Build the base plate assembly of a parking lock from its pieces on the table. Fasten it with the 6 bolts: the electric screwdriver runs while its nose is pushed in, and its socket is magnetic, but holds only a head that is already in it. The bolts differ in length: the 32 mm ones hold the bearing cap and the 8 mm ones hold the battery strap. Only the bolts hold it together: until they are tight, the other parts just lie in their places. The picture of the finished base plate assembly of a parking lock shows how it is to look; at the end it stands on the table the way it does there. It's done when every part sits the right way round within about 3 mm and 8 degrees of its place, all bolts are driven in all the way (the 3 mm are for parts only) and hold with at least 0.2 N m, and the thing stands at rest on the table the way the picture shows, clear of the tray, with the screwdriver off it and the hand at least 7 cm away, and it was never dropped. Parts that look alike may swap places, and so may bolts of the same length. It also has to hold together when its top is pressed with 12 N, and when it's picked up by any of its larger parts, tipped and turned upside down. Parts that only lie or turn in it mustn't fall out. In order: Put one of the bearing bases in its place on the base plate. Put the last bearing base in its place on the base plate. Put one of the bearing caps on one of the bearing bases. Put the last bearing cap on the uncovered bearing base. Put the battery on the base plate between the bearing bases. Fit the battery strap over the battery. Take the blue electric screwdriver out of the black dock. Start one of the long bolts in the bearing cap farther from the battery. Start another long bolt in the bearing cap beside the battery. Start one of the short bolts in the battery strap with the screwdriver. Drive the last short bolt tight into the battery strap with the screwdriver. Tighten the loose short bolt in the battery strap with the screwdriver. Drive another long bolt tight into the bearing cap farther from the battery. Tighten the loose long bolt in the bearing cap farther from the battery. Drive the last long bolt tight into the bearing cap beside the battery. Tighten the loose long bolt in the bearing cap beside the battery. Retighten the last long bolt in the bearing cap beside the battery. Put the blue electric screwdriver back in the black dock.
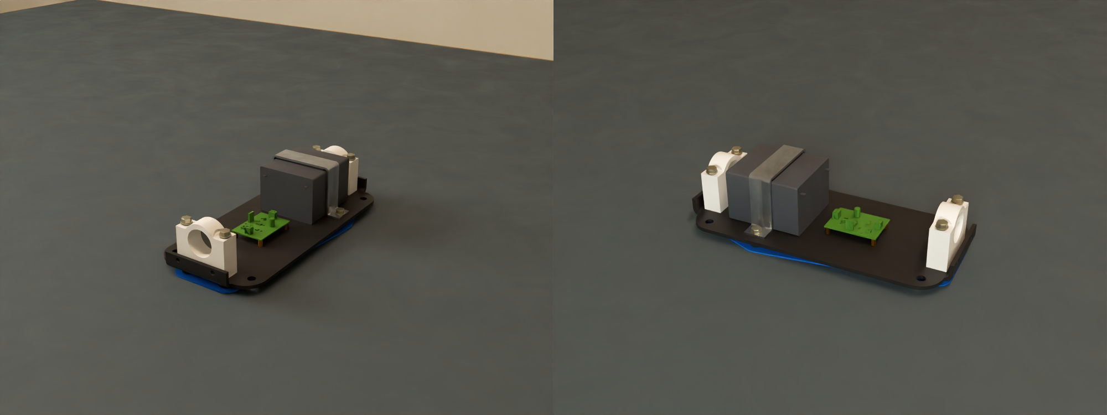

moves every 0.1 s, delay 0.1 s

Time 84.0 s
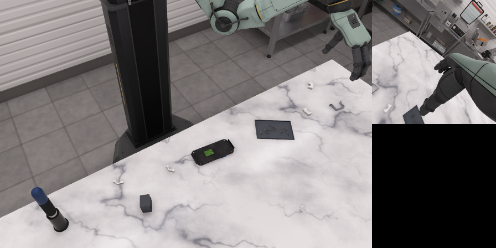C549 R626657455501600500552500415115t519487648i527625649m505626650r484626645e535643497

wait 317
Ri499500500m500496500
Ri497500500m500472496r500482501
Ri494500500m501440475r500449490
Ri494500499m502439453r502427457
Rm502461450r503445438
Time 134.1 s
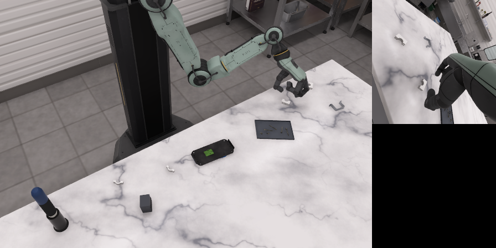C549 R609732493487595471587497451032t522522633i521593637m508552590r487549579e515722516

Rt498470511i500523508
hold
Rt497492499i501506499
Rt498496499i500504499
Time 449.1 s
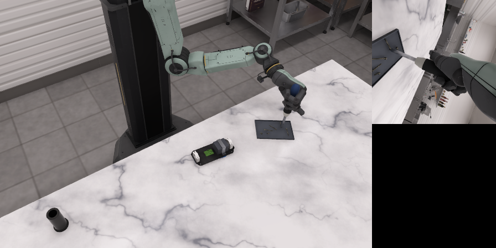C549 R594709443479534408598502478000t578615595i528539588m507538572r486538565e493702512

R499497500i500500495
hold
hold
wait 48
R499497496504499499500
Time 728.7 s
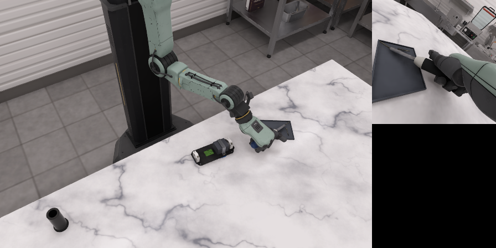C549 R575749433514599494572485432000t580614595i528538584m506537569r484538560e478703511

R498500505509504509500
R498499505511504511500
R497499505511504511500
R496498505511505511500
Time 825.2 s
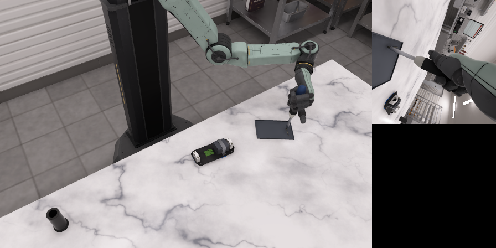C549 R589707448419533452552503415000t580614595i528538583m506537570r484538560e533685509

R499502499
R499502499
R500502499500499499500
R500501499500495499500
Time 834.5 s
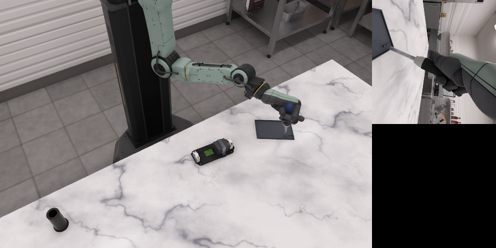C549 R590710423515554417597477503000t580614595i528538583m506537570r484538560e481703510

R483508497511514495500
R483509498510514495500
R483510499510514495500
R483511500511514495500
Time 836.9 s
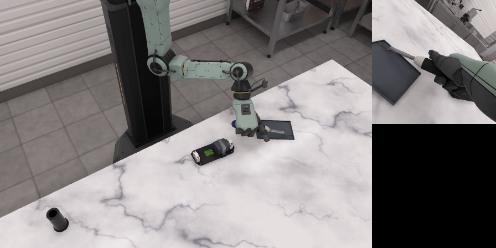C549 R559744446500600498508498400000t580614595i528538583m506537570r484538560e476703513

R499509509505506498500
R499508504
R499506501501500499500
hold
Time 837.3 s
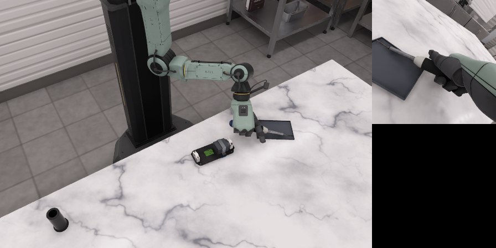C549 R559748451504600505498506400000t580614595i528538583m506537570r484538560e476703513

hold
hold
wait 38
R500499499
R501499499
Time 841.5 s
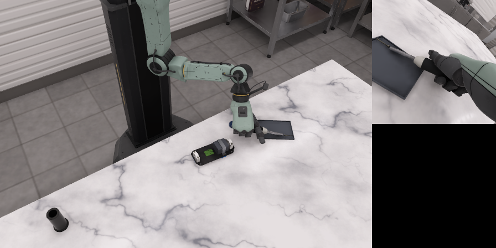C549 R559749451504600506499506400000t580614595i528538583m506537570r484538560e476703513

R502500499
R503500500
R503499500499500500500
R503499500
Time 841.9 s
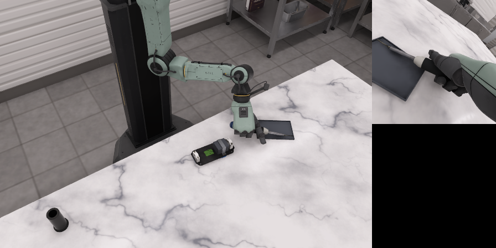C549 R560749450505600506499506400000t580614595i528538583m506537570r484538560e476703513

R503499500
R503499501503501500500
R501499504509503500500
R501499506513504500500
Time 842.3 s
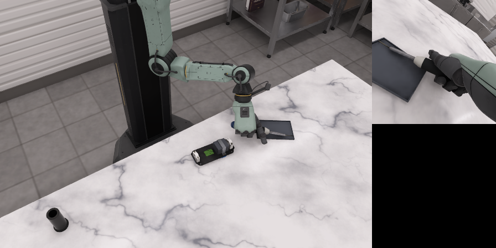C549 R561749451505599509497509400000t580614595i528538583m506537570r484538560e478703513

R501498506515504500500
R502498506516504500500
R502498506516505500500
R502497505513504500500
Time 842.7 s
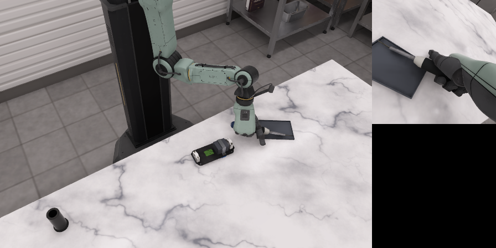C549 R561749455508595530491531405000t580614595i528538583m506537570r484538560e483703510

R501498502507502501500
R500498500
R497499500
R494499500
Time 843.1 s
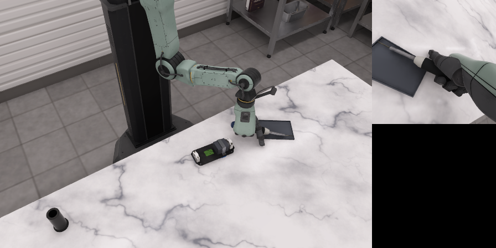C549 R561748456509592538488539409000t580614595i528538583m506537570r484538560e485702507

R492499500
R493499499
hold
hold
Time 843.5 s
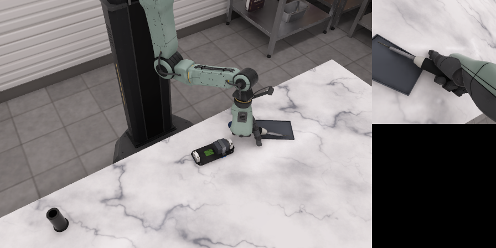C549 R558748456508592538488539409000t580614595i528538583m506537570r484538560e484703508

hold
hold
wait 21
R499493500
R499483501
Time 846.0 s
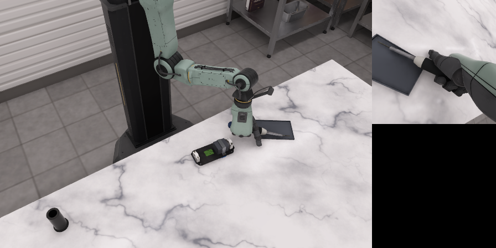C549 R558748456508592539488539409000t580614595i528538583m506537570r484538560e484703508

R499471496498497502500
R497461488494492505500
R492461482491489507500
R485469480490488508500
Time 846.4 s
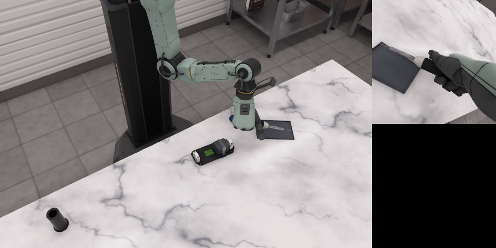C549 R557734452501594533494533406000t580614595i528538583m506537570r484538560e487702506

R480476480490488509500
R479479481490488509500
R481480482490488510500
R483481484490489510500
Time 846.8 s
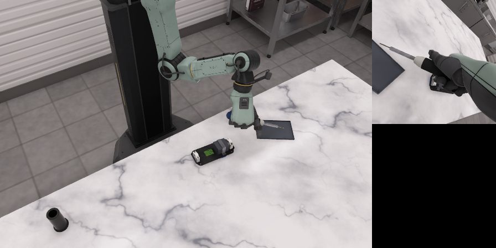C549 R548724443483597518508519402000t580614595i528538583m506537570r484538560e488702505

R486480485490489511500
R488480486491489511500
R491479488491490511500
R492479490491490512500
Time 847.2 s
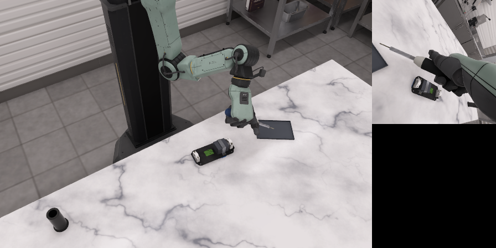C549 R541716436466594500522508403000t580614595i528538583m506537570r484538560e488702505

R494479492491491513500
R495480493491491513500
R496480495491491513500
R496479497491492513500
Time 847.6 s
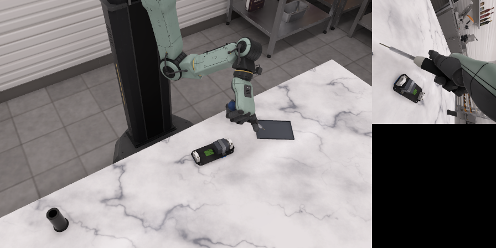C549 R537707431449584482535501406000t580614595i528538583m506537570r484538560e490702505

R497480498492493513500
R497481499492494514500
R497482500492494515500
R498484502493495515500
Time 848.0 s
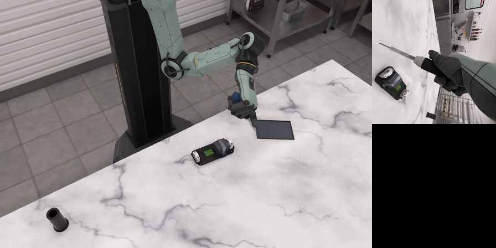C549 R535697430435568466545498411000t580614595i528538583m506537570r484538560e491702506

R497486503493496515500
R496488503493496515500
R493490503493496515500
R489492504494497516500
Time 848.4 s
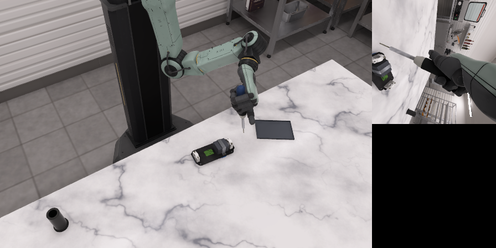C549 R533691431424547455551500414000t580614595i528538583m506537570r484538560e490702508

R487498503495498513500
R486505500497500506500
R489507499
hold
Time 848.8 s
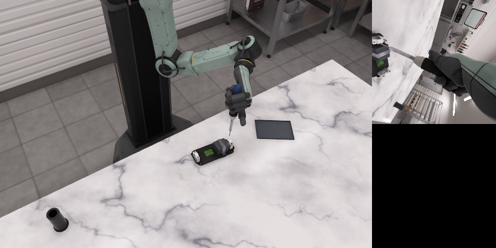C549 R527690431419532451552502415000t580614595i528538583m506537570r484538560e484703510

R499501500501500499500
hold
hold
hold
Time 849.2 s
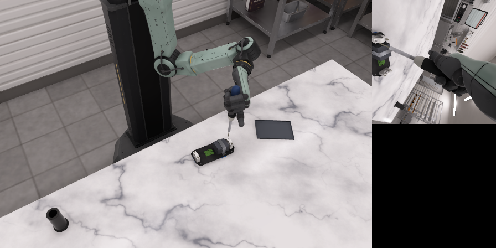C549 R527691431419532451552503415000t580614595i528538583m506537570r484538560e483703511

hold
hold
hold
hold
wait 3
